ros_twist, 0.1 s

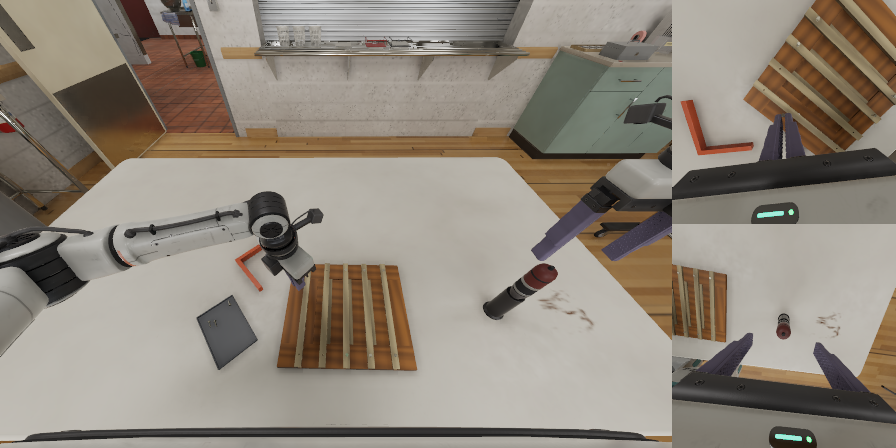R 369 -414 275, 0 0 -100, 0 -100 0, 114. L 419 95 69, 5 -5 -100, -69 -73 0, 6. Base. Head 0 48. Camera 149 0 590, 67 0 -74, 0 -100 0

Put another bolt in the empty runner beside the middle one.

right_twist: {linear: {x: 0.000, y: 0.000, z: 0.000}, angular: {x: 0.00, y: 0.00, z: 0.00}}
right_gripper: {position: 0.114}
left_twist: {linear: {x: 0.059, y: -0.056, z: -0.017}, angular: {x: -0.35, y: -0.27, z: -0.92}}
left_gripper: {position: 0.000}
cmd_vel: {linear: {x: 0.000, y: 0.000}, angular: {z: 0.00}}
head: {pan: 0.00, tilt: 0.00}
